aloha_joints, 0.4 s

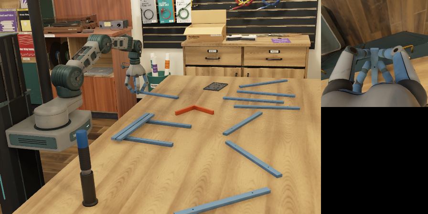R joints -90 15 57 52 0 71 47, 195 670 774, 0 0 -100, 88 47 0, 30, tips 0 -25 157, 25 0 157, 0 25 157, -25 0 157. Torso joints 470. Base. Camera 1007 -1332 1400, -30 90 -32, 95 30 -5
[-1.574, 0.267, 0.989, 0.915, -0.002, 1.234, 0.820, 0.19, 0.000, -0.025, 0.157, 0.025, 0.000, 0.157, 0.000, 0.025, 0.157, -0.025, 0.000, 0.157, 0.470, 0.000, 0.000, 0.000]

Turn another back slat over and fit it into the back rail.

[-1.637, 0.350, 0.850, 1.137, -0.006, 1.050, 0.801, 0.10, 0.000, -0.014, 0.153, 0.009, 0.000, 0.150, 0.000, 0.009, 0.149, -0.010, 0.000, 0.150, 0.470, 0.000, 0.000, 0.000]
